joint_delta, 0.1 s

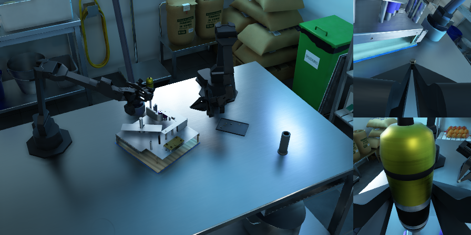R joints 64 8 107 85 46 75, 149 38 221, -37 86 -34, 92 40 -1, 34. L joints 19 6 135 62 79 64, 221 226 96, -51 -74 -44, -85 34 40, 2. Camera 1635 -504 1308, -71 32 -63, 42 91 -1

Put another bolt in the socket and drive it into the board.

R500500500501500499495 L501503505529502458498
